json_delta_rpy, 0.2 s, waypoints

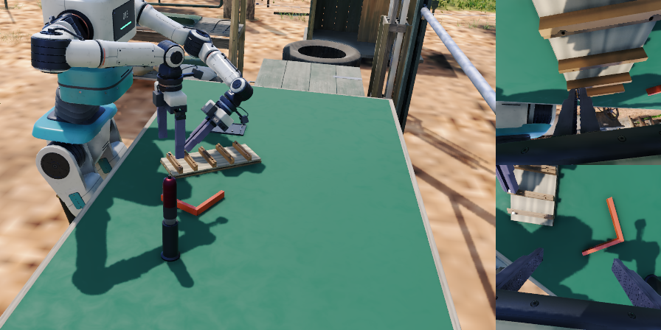R 378 -328 928, 0 0 -100, 57 -82 0, 128. L 375 -107 812, -60 -41 -68, 56 -83 0, 6. Base. Camera 729 -1654 1598, -9 88 -47, 99 13 6

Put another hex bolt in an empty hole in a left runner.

{"right": {"position": {"x": -0.1, "y": -0.1, "z": -0.4}}, "left": {"position": {"x": 0.7, "y": -0.8, "z": -2.0}, "rotation": {"roll": 0.0, "pitch": 0.1, "yaw": -0.1}, "grip": 0.00}}
